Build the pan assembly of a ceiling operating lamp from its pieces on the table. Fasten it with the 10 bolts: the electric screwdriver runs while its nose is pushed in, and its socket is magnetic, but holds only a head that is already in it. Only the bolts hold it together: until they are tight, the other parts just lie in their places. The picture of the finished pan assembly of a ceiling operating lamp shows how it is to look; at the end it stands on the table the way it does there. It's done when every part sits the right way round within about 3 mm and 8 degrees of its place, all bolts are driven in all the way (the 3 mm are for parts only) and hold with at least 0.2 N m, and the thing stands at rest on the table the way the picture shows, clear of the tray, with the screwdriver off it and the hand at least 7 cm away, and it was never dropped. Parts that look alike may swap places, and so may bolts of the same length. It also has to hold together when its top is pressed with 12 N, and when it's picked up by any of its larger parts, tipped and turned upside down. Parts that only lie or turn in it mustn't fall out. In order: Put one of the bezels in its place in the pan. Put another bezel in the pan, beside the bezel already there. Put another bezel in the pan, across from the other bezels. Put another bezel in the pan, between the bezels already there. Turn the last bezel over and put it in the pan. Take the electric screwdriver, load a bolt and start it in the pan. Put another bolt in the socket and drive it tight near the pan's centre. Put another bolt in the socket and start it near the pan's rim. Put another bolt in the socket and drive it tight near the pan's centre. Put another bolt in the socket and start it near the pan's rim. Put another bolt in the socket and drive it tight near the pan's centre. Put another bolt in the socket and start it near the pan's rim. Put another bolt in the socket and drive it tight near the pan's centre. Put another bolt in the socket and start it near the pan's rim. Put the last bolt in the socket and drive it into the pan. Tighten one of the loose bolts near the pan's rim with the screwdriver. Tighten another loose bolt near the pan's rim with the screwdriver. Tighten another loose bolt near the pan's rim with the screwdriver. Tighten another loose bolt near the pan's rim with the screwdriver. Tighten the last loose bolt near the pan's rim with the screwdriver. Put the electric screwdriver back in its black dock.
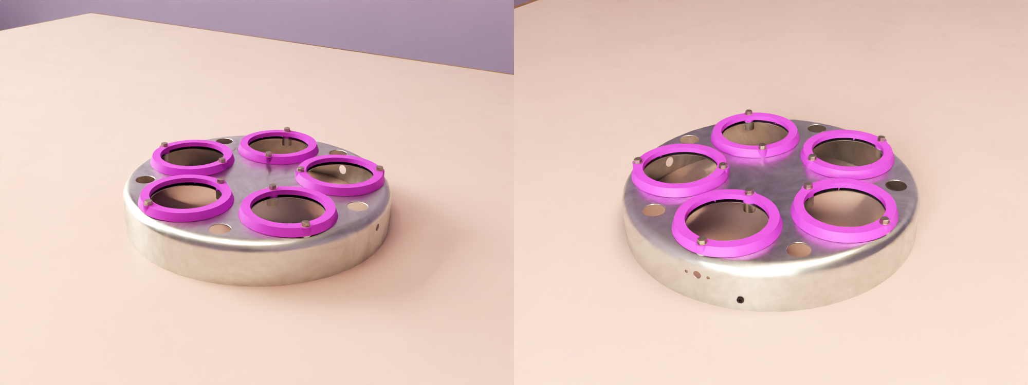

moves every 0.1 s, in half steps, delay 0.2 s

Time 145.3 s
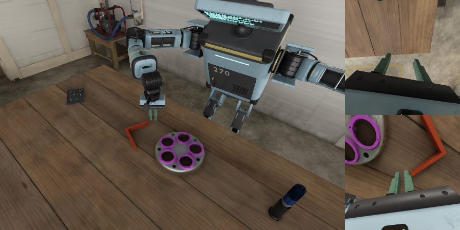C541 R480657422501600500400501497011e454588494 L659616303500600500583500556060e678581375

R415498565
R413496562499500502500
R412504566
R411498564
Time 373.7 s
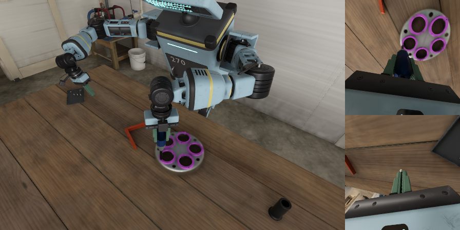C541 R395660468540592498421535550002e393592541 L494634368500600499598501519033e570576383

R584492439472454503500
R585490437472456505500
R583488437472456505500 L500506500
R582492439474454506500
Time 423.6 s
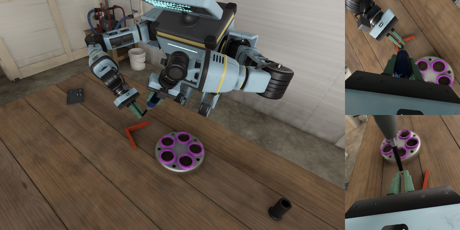C541 R470647413564563457444500417010e399602505 L484616403459587528591541507033e583576383

R487490509 L508492492499500498500
R478488515504500501500 L517492482497500495500
R465490524508502502500 L528494470496498493500
R450492532511504505500 L540498457495494488500e524486504
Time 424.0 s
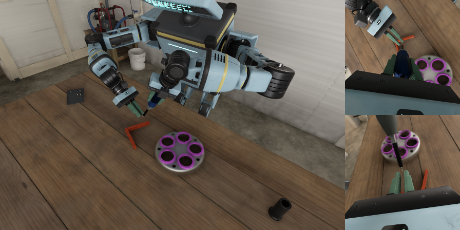C541 R468646415564564457444500417010e399601506 L485616402460588527592539506033e583575383

R437496543516504508500 L552502443492492483500
R426504553522506510500 L561508433489492479500
R419512557524508510500e488472546 L565512426490492477500
R412514560528508513500 L568516421488490476500
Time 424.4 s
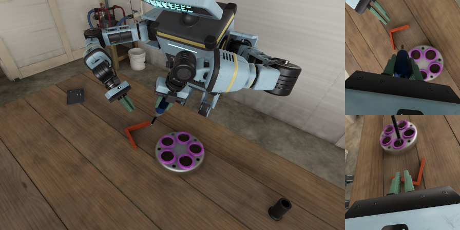C541 R456645423560571462442506419010e396598514 L495616392469593521595530509033e588573383

R412514562527508515500 L570516421486490476500
R412518562529510516500 L568518423485490478500
R410516561527510515500 L562518427487492478500e514494504
R412514562527510515500 L556520436489492480500
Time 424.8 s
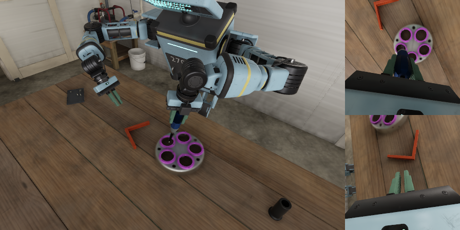C541 R440647434551581472436514424010e393593524 L508619377483598512598516513033e593572384

R412514562527510515500 L545520448489494485500
R412514562527510517500e498482524 L533522461492496490500
R411514564526512519500 L521522475494496492500
R409512563526512519500 L512520487
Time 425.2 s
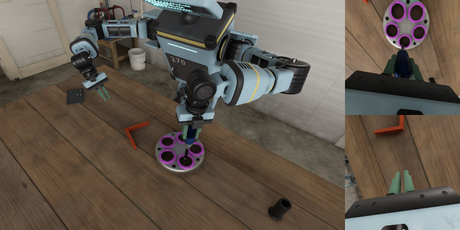C541 R418651449539591487427522435010e393590532 L521624362497600502598502518033e595572384

R407512563526512519500 L503514495
R408512561524512519500 L500510500e500498500
R408512559524512521500 L500504500
R408514561524512521500
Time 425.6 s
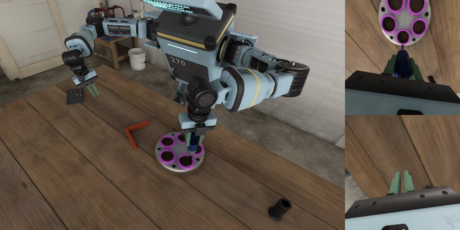C541 R398654463525597502419523446010e392588537 L523629359500600500598500519033e596574384

R410516561524512521500
R407514563523512523500
R407512563523510523500e501496498
R410512561521510522500
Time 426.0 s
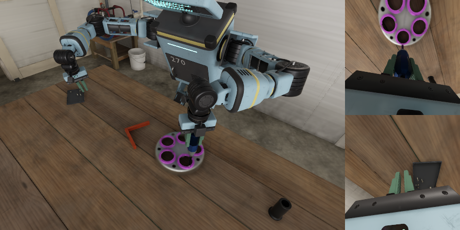C541 R378656476512598517411518458010e393587539 L523629359500600500598500519033e596574384

R413512558521512524500
R415516556519510523500
R423518550517508521500
R437524542514506518500
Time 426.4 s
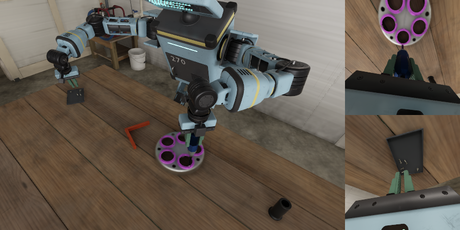C541 R359659490498595532406509468010e393587539 L523629359500600500598500519033e596573384

R455530530509504513500
R470534519506504510500
R485534511
R495532505501500502500
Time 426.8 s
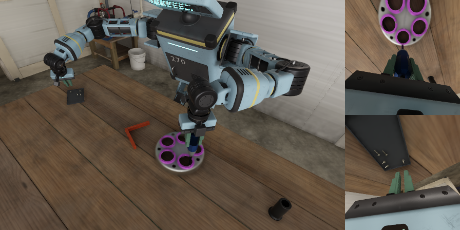C541 R346664498490591541404501473010e393590536 L523629359500600500598500519033e596573384

R499526502e498504491
R500518500
R500510500
hold
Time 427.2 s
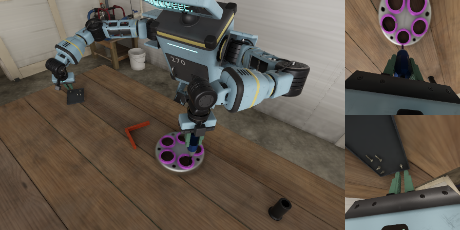C541 R345671499488590542404500474010e392592534 L523630359500600500598500519033e596574384

hold
hold
hold
hold
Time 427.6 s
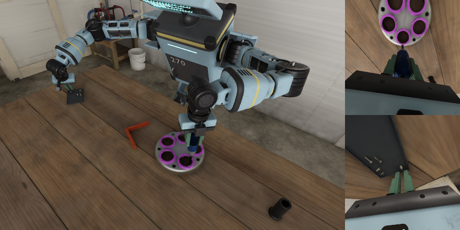C541 R345672499488590542404500474010e392592534 L523629359500600500598500519033e596574384

R500500500
hold
hold
hold
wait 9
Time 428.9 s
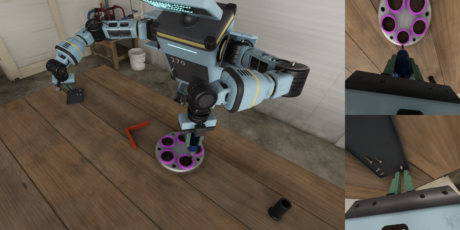C541 R345672499488590542404500474010e392592534 L523629359500600500598500519033e596574384

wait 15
R500504500 L499500502
R500510500500502500500 L499504502
R500514500 L499504502
R498512499 L500502500
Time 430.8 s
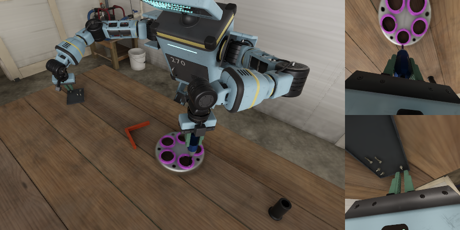C541 R345672499488590542404500474010e392593534 L523629359500600500598500519033e596574384

R500508500 L500502500
L500504500
R502502501 L500504500
hold
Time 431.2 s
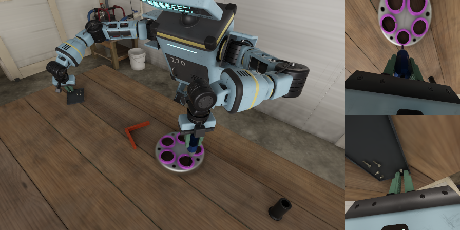C541 R345674499489590542403500474010e393594532 L523631360500600500598500519033e596575384

hold
hold
hold
hold
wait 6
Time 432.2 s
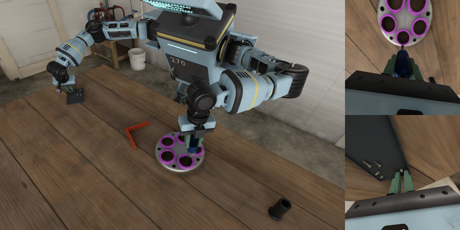C541 R345674499489590542403500474010e392594532 L523631359500600500598500519033e596575384

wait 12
R500504500500500500490 L500500500
L500502500
L500504500
L498506499
L498506499
hold
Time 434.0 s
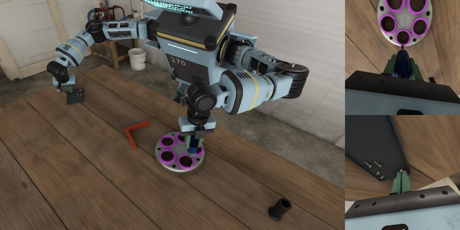C541 R345674499489590542403500474002e393594532 L523632359500600500598500519033e596575384

hold
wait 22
R499502502
R499496502 L500504500
R500488500 L500506500
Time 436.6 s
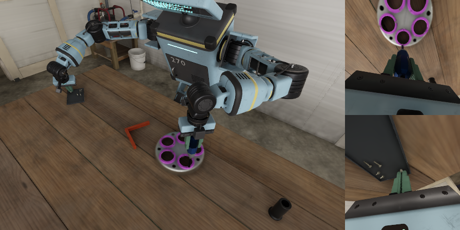C541 R345674499489590542403500474002e393594532 L523633359500600500598500519033e596576384

R503474497 L500508500
R510464492499498498500 L500508500
R523462483497496495500 L500508500
R538464473496496493500
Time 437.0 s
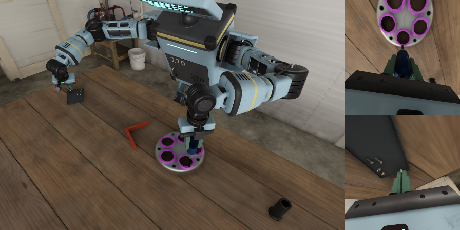C541 R346671499488590542403500474002e392593533 L523633359500600500598500519033e596576384

R556470461492494490500
R569478450489490487500
R581486445487488486500
R588492440488488484500e501490498
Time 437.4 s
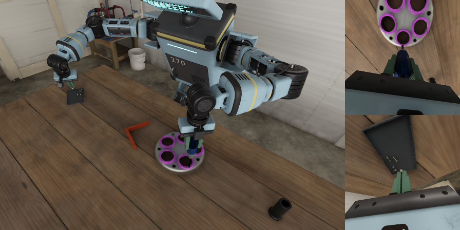C541 R356664492492593537405504470002e392589536 L523633359500600500598500519033e596576384

R591494437486486484500 Le500496500
R591492435486486484500e502494486 L500506500
R591490435484486483500
R592496439485486486500 L500510500
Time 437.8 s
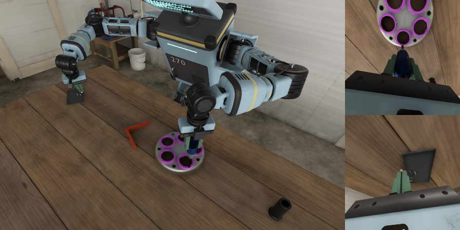C541 R375661479499596527409510459002e392587536 L523633359500600500598500519033e596576384

R591490437483486485500
R591492437485486486500
R591492435485488488500e500496467 L500508500
R591492435483486487500 Le500504500
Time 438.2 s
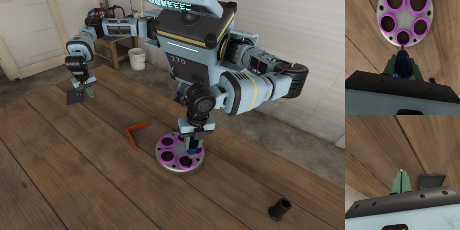C541 R395659465507599516416515448002e393588532 L523634359500600499598500519033e596575384

R593490437483486487500
R592486433483486487500
R593492435483486487500
R591492437482486489500
